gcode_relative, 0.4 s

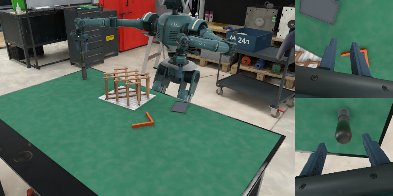R 439 -594 252, 0 0 -100, 33 -94 0, 64. L 439 338 272, -1 0 -100, 87 49 0, 24. Base. Camera 1646 1099 821, -69 -58 -44, -64 76 1

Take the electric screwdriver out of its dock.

T1 G91 G1 X1.0 Y0.7 Z-48.3 A0.0 B0.0 C0.0 S51.9
